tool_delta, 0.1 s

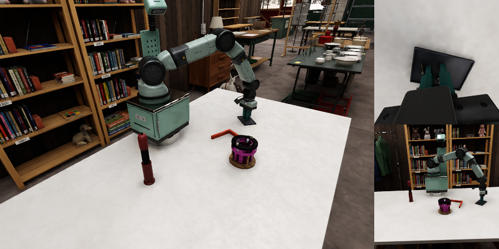R 357 612 1135, 0 100 1, 57 0 -82, 15. Camera 628, -1 50 87, 100 3 0

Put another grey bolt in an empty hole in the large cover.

R500500500500500500485
